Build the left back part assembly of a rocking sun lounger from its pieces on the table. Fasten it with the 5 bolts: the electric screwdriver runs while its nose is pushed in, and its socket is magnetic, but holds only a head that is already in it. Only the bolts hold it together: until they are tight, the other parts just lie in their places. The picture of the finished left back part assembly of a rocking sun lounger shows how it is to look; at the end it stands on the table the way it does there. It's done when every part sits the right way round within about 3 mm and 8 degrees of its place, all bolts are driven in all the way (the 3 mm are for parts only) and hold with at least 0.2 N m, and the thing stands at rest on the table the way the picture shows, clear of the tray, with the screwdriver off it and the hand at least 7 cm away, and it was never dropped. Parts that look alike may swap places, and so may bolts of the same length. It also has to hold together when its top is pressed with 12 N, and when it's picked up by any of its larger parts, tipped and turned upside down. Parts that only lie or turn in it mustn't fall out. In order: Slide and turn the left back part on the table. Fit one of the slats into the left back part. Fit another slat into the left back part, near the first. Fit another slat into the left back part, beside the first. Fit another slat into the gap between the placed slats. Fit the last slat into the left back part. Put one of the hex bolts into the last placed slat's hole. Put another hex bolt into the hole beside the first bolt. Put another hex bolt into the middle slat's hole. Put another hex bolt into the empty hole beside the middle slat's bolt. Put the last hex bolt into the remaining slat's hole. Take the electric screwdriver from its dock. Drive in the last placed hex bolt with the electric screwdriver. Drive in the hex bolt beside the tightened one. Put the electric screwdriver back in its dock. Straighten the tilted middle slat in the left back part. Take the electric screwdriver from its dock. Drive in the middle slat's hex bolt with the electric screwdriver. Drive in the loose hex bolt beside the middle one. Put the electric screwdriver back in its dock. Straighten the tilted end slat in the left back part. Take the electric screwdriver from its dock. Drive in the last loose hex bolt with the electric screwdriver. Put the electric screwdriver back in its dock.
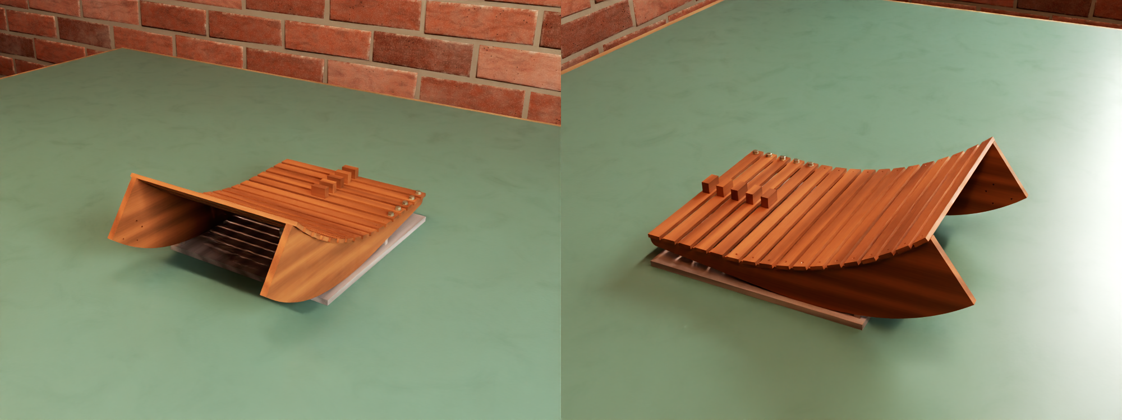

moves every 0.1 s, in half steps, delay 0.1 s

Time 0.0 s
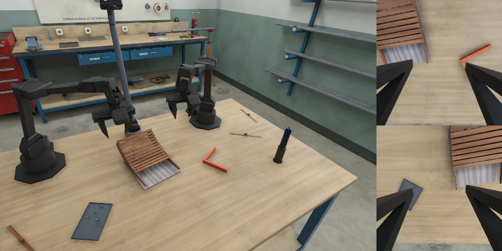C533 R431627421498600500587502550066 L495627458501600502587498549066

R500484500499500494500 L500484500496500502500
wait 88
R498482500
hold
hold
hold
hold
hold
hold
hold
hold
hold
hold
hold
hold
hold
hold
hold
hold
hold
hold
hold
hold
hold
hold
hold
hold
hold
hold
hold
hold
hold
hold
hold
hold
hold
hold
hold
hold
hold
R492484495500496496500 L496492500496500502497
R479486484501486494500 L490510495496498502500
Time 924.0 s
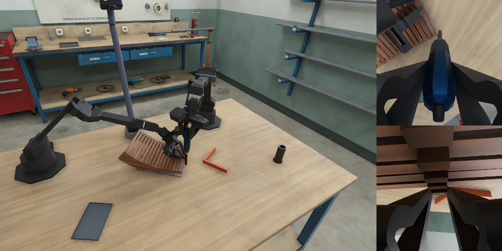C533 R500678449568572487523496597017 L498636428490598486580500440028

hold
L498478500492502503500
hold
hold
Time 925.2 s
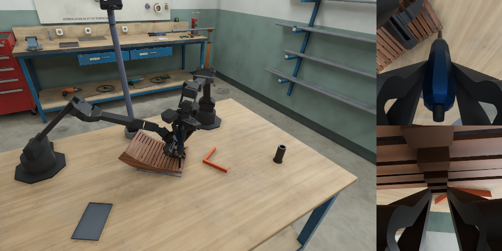C533 R500678449568572487523496597017 L494638427488598484576499435028

hold
hold
hold
hold
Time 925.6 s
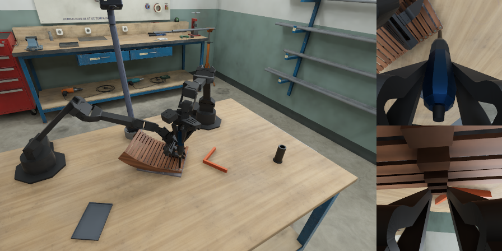C533 R500678449568572487523496597017 L494638427488598484576499435028

hold
hold
hold
hold
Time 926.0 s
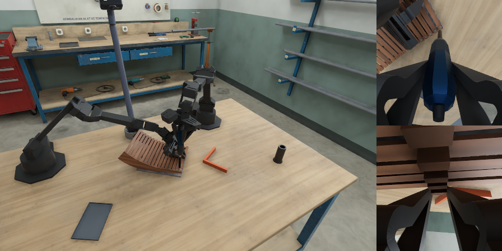C533 R500678449568572487523496597017 L494638427488598484576499435028

hold
hold
hold
hold
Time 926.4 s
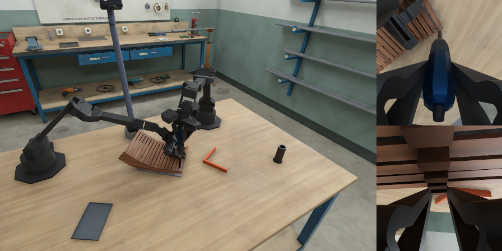C533 R500678449568572487523496597017 L494638427488598484576499435028

hold
hold
hold
hold
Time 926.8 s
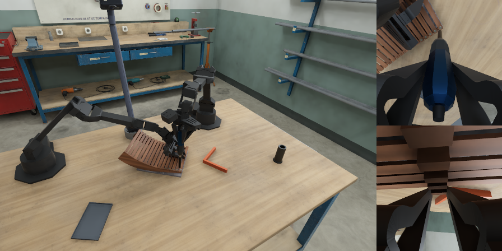C533 R500678449568572487523496597017 L494638427488598484576499435028

hold
hold
hold
hold
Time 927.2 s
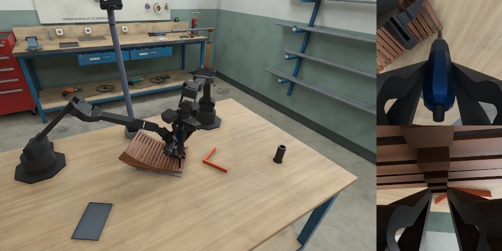C533 R500678449568572487523496597017 L494638427488598484576499435028

hold
hold
hold
hold
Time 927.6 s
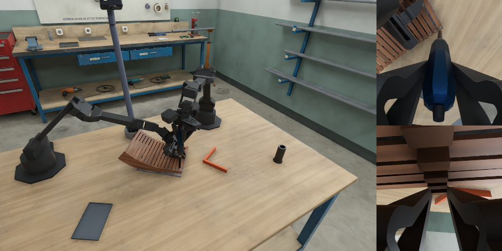C533 R500678449568572487523496597017 L494638427488598484576499435028

hold
hold
hold
hold
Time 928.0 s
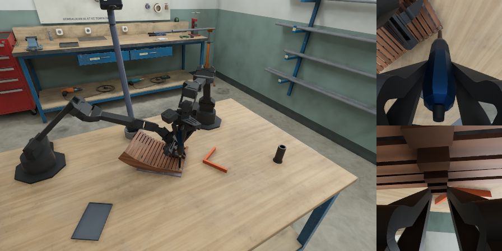C533 R500678449568572487523496597017 L494638427488598484576499435028

hold
hold
hold
hold
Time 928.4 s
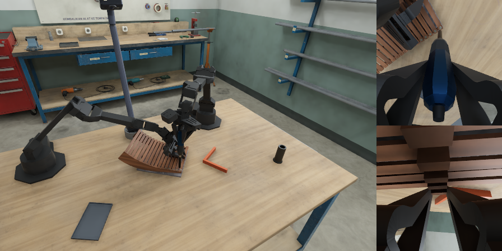C533 R500678449568572487523496597017 L494638427488598484576499435028

hold
hold
hold
hold
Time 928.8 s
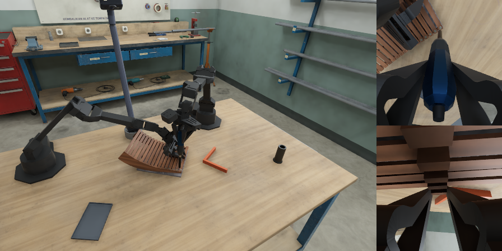C533 R500678449568572487523496597017 L494638427488598484576499435028

hold
hold
hold
hold
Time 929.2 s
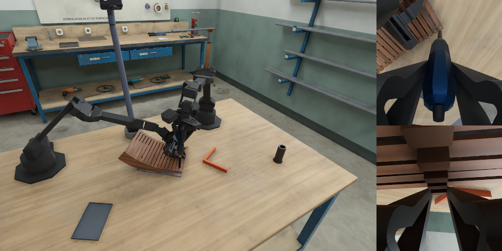C533 R500678449568572487523496597017 L494638427488598484576499435028

hold
hold
hold
hold
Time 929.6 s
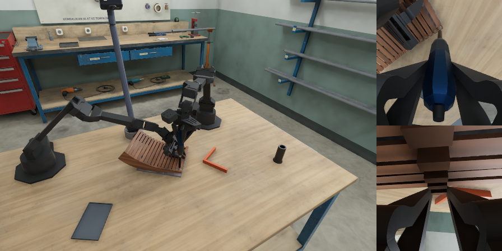C533 R500678449568572487523496597017 L494638427488598484576499435028

hold
hold
hold
hold
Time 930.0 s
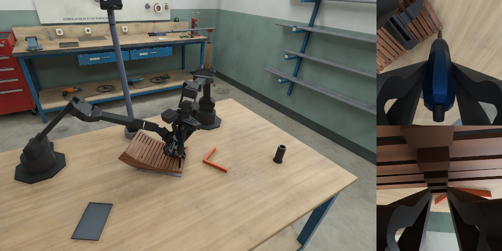C533 R500678449568572487523496597017 L494638427488598484576499435028

hold
hold
hold
hold
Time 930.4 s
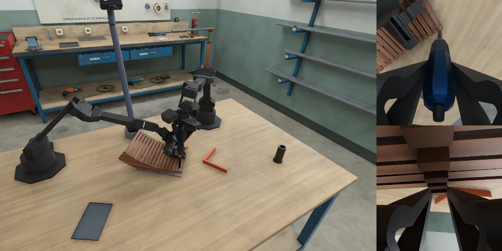C533 R500678449568572487523496597017 L494638427488598484576499435028

hold
hold
hold
hold
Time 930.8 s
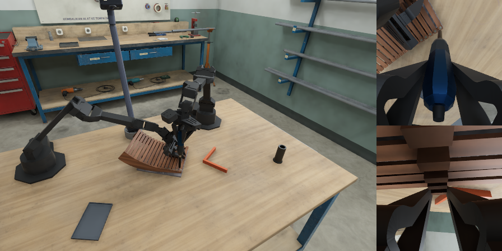C533 R500678449568572487523496597017 L494638427488598484576499435028

hold
hold
hold
hold
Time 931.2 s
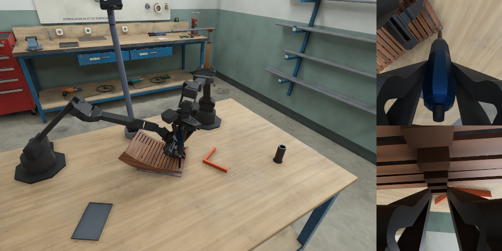C533 R500678449568572487523496597017 L494638427488598484576499435028

hold
hold
hold
hold
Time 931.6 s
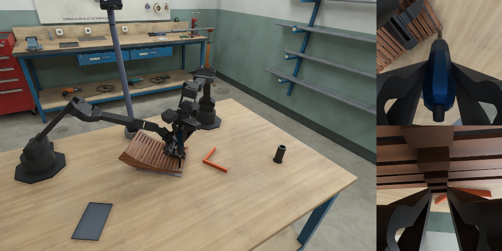C533 R500678449568572487523496597017 L494638427488598484576499435028

hold
hold
hold
hold
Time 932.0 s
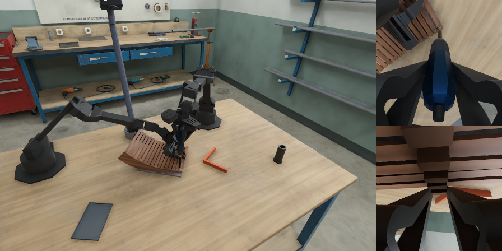C533 R500678449568572487523496597017 L494638427488598484576499435028

hold
hold
hold
hold
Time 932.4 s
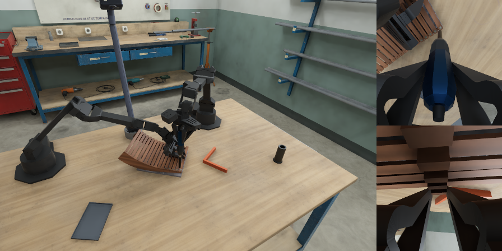C533 R500678449568572487523496597017 L494638427488598484576499435028

hold
hold
hold
hold
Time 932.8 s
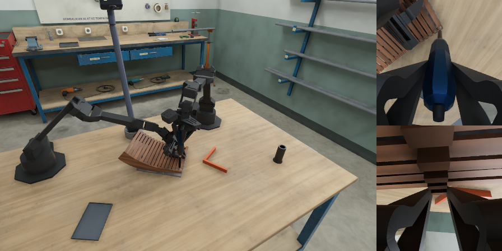C533 R500678449568572487523496597017 L494638427488598484576499435028

hold
hold
hold
hold
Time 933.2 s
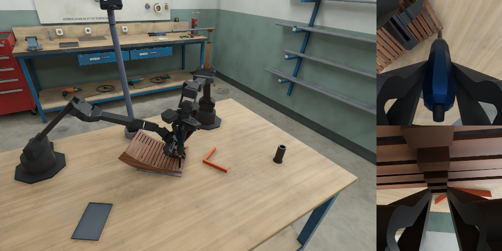C533 R500678449568572487523496597017 L494638427488598484576499435028

hold
hold
hold
hold
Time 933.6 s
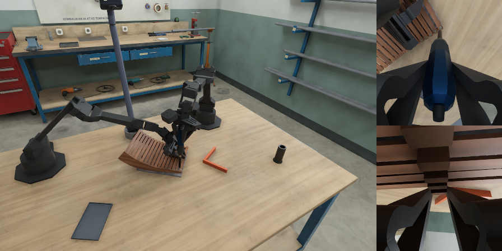C533 R500678449568572487523496597017 L494638427488598484576499435028

hold
hold
hold
hold
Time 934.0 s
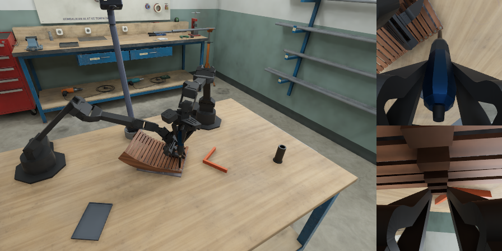C533 R500678449568572487523496597017 L494638427488598484576499435028

hold
hold
hold
hold
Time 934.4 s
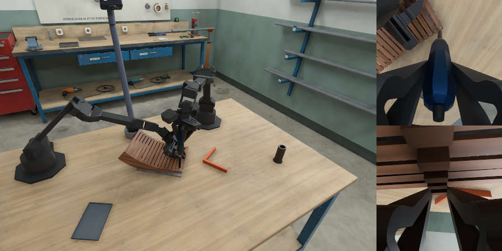C533 R500678449568572487523496597017 L494638427488598484576499435028

hold
hold
hold
hold
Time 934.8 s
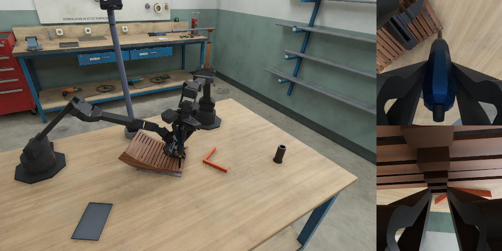C533 R500678449568572487523496597017 L494638427488598484576499435028

hold
hold
hold
hold
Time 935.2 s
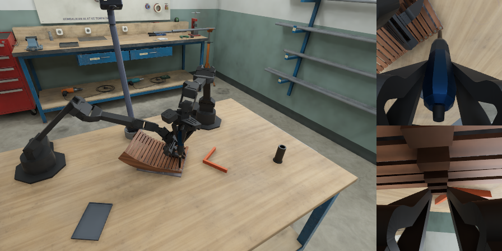C533 R500678449568572487523496597017 L494638427488598484576499435028

hold
hold
hold
hold
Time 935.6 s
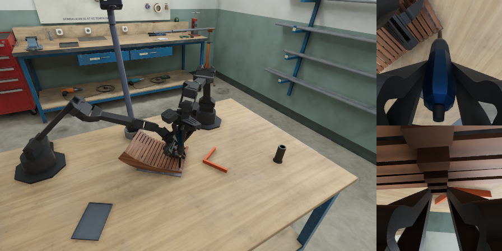C533 R500678449568572487523496597017 L494638427488598484576499435028

hold
hold
hold
hold
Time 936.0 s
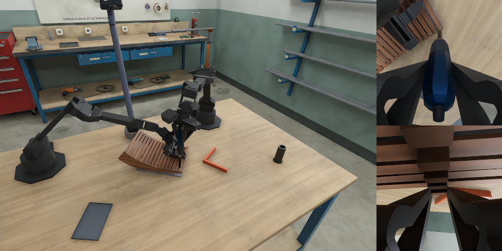C533 R500678449568572487523496597017 L494638427488598484576499435028

hold
hold
hold
hold
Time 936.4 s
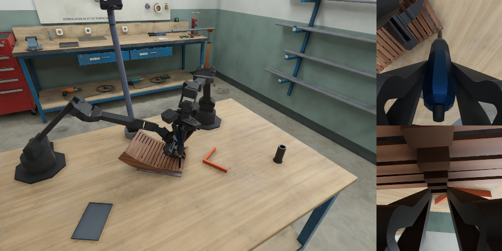C533 R500678449568572487523496597017 L494638427488598484576499435028

hold
hold
hold
hold
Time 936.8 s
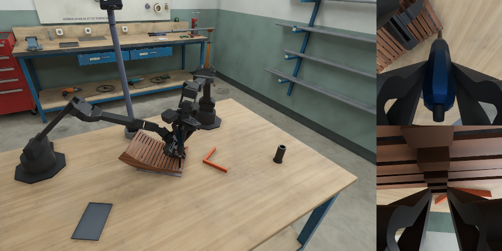C533 R500678449568572487523496597017 L494638427488598484576499435028

hold
hold
hold
L502466500
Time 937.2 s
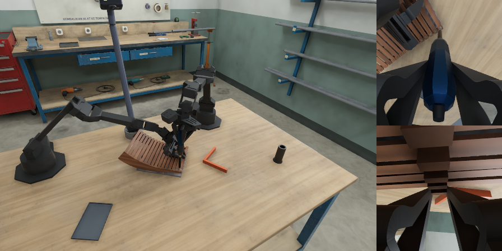C533 R500678449568572487523496597017 L494638427488598484576499435028

L508464503490500505500
L512464505489500507500
L515464507
L518460506487500509500
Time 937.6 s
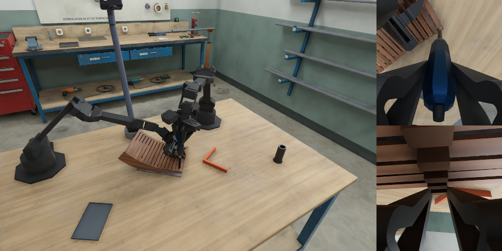C533 R500678449568572487523496597017 L494640428487598485575499434028

L516460505487500509500
L514464503
L514464505489498509500
L512464505
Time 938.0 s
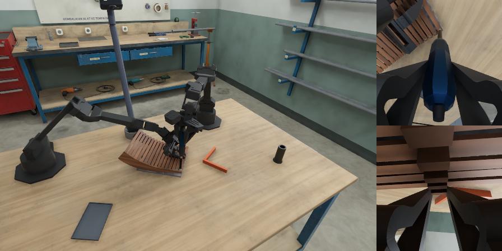C533 R500678449568572487523496597017 L496640428485598484575500434028

L510462503489500507500
hold
hold
hold
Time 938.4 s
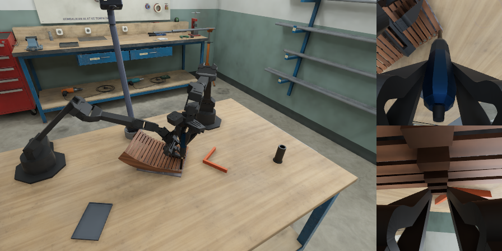C533 R500678449568572487523496597017 L497642429484597484576502435028

hold
hold
hold
hold
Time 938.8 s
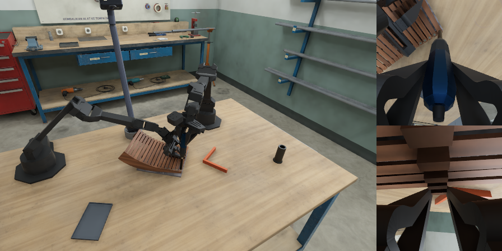C533 R500678449568572487523496597017 L497642429483597484576502435028

hold
hold
hold
hold
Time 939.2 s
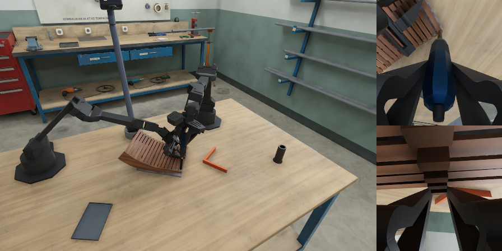C533 R500678449568572487523496597017 L497642429483597484576502435028

hold
hold
hold
hold
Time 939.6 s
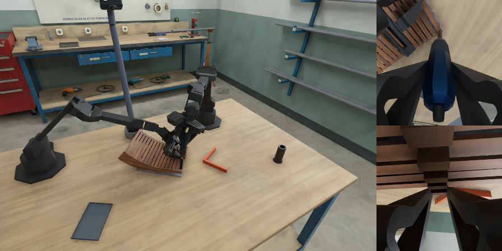C533 R500678449568572487523496597017 L497642429483597484576502435028

hold
hold
hold
hold
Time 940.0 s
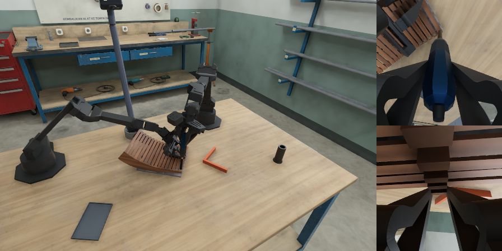C533 R500678449568572487523496597017 L497642429483597484576502435028

hold
hold
hold
hold
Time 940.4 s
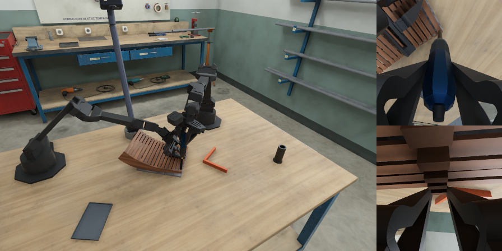C533 R500678449568572487523496597017 L497642429483597484576502435028

hold
hold
hold
hold
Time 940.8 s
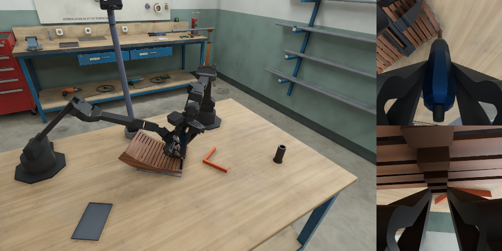C533 R500678449568572487523496597017 L497642429483597484576502435028

hold
hold
hold
hold
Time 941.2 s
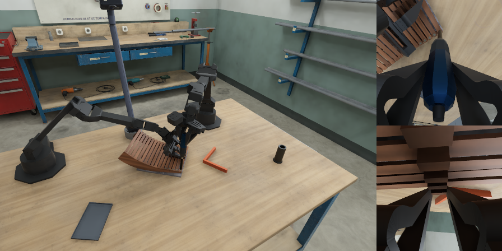C533 R500678449568572487523496597017 L497642429483597484576502435028

hold
hold
hold
hold
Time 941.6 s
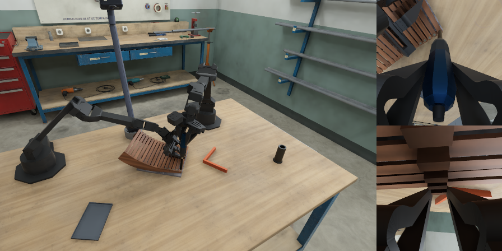C533 R500678449568572487523496597017 L497642429483597484576502435028

hold
hold
hold
hold
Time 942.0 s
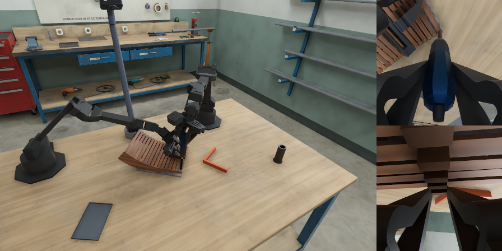C533 R500678449568572487523496597017 L497642429483597484576502435028

hold
hold
hold
hold
